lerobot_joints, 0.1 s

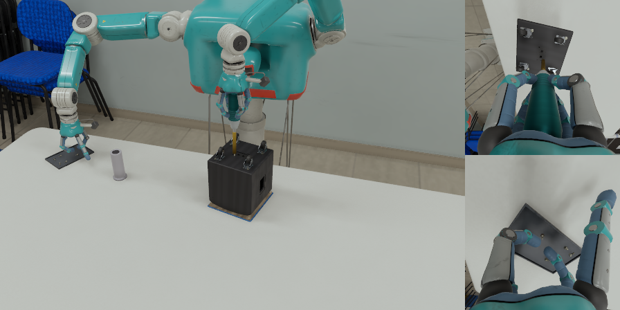R joints 10 90 -42 93 -92 56 -138, 308 -597 787, 1 -1 -100, 82 -57 1, 11, tips 0 -13 111, 92 0 112, 0 12 111, -93 0 111. L joints 137 23 -128 85 -27 59 88, 447 29 1077, 0 0 -100, 79 62 0, 26, tips 0 20 122, 20 0 122, 0 -20 122, -21 0 122. Torso joints 460. Base. Camera 1589 264 1693, -82 -17 -55, -20 98 -1
{"right_j1.pos": 9.6, "right_j2.pos": 89.9, "right_j3.pos": -42.1, "right_j4.pos": 93.1, "right_j5.pos": -92.2, "right_j6.pos": 55.6, "right_j7.pos": -138.5, "right_grip.pos": 9, "right_thumb_x.pos": 0.0, "right_thumb_y.pos": -12.5, "right_thumb_z.pos": 110.7, "right_index_x.pos": 92.2, "right_index_y.pos": 0.0, "right_index_z.pos": 112.0, "right_middle_x.pos": 0.0, "right_middle_y.pos": 12.1, "right_middle_z.pos": 110.7, "right_ring_x.pos": -93.1, "right_ring_y.pos": 0.0, "right_ring_z.pos": 111.3, "left_j1.pos": 137.3, "left_j2.pos": 23.4, "left_j3.pos": -127.8, "left_j4.pos": 85.3, "left_j5.pos": -27.2, "left_j6.pos": 58.5, "left_j7.pos": 88.0, "left_grip.pos": 21, "left_thumb_x.pos": 0.0, "left_thumb_y.pos": 19.7, "left_thumb_z.pos": 121.8, "left_index_x.pos": 19.7, "left_index_y.pos": 0.0, "left_index_z.pos": 122.2, "left_middle_x.pos": 0.0, "left_middle_y.pos": -19.8, "left_middle_z.pos": 122.2, "left_ring_x.pos": -20.9, "left_ring_y.pos": 0.0, "left_ring_z.pos": 121.7, "t1.pos": 460.3, "forward.pos": 0.0, "left.pos": 0.0, "turn_left.pos": 0.0}

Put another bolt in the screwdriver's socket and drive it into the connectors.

{"right_j1.pos": 9.6, "right_j2.pos": 90.0, "right_j3.pos": -42.1, "right_j4.pos": 93.2, "right_j5.pos": -92.2, "right_j6.pos": 55.6, "right_j7.pos": -138.5, "right_grip.pos": 9, "right_thumb_x.pos": 0.0, "right_thumb_y.pos": -12.7, "right_thumb_z.pos": 110.7, "right_index_x.pos": 95.9, "right_index_y.pos": 0.0, "right_index_z.pos": 108.4, "right_middle_x.pos": 0.0, "right_middle_y.pos": 12.0, "right_middle_z.pos": 110.7, "right_ring_x.pos": -95.5, "right_ring_y.pos": 0.0, "right_ring_z.pos": 108.9, "left_j1.pos": 136.9, "left_j2.pos": 23.3, "left_j3.pos": -128.1, "left_j4.pos": 85.8, "left_j5.pos": -27.4, "left_j6.pos": 57.6, "left_j7.pos": 88.2, "left_grip.pos": 9, "left_thumb_x.pos": 0.0, "left_thumb_y.pos": -10.3, "left_thumb_z.pos": 100.8, "left_index_x.pos": -22.3, "left_index_y.pos": 4.0, "left_index_z.pos": 85.2, "left_middle_x.pos": 2.0, "left_middle_y.pos": 19.3, "left_middle_z.pos": 90.7, "left_ring_x.pos": 19.1, "left_ring_y.pos": 4.0, "left_ring_z.pos": 87.7, "t1.pos": 460.4, "forward.pos": -0.2, "left.pos": 0.0, "turn_left.pos": 0.0}
